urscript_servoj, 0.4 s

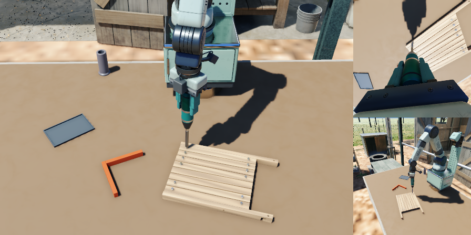R joints -8 26 -14 128 13 26 24, 367 -55 195, 0 0 -100, 65 76 0, 37. Camera 1209 -91 915, -74 0 -67, 1 100 0
servoj([-0.1389, 0.4571, -0.2408, 2.2425, 0.2341, 0.4617, 0.4261])
rq_move(155)

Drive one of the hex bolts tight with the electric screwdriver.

servoj([-0.1338, 0.4699, -0.2355, 2.2412, 0.2381, 0.4526, 0.4223])
rq_move(255)
